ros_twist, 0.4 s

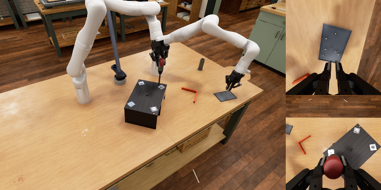R 356 124 336, 39 1 -92, 1 -100 -1, 36. L 597 600 98, -5 -17 -98, 100 -3 -5, 11. Camera 1112 -519 932, -62 42 -66, 54 84 2

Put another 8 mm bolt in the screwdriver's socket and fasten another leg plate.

right_twist: {linear: {x: 0.000, y: 0.000, z: 0.000}, angular: {x: 0.00, y: 0.00, z: 0.00}}
right_gripper: {position: 0.026}
left_twist: {linear: {x: 0.022, y: 0.109, z: -0.060}, angular: {x: 0.36, y: -0.04, z: 0.89}}
left_gripper: {position: 0.011}
